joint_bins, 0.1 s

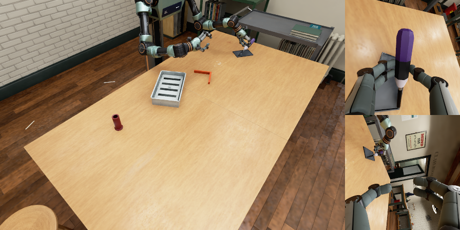R joints 19 24 93 108 -69 -60, 584 -155 276, 35 94 4, 11 -8 99, 40, tips 0 -29 129, 12 28 131, -12 28 131. L joints 22 8 91 -9 -74 161, 664 348 73, 62 26 -74, 77 -38 51, 24, tips 0 20 146, 12 -21 146, -12 -21 146. Torso joints 651. Base. Camera 1212 -1264 877, -45 52 -72, 76 65 -1

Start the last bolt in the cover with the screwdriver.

128 128 128 128 128 128 82 128 128 128 128 128 128 128 128 128 136 124 120 121 118 128 19 128 128 128 128 128 128 128 128 128 128 128 128 128
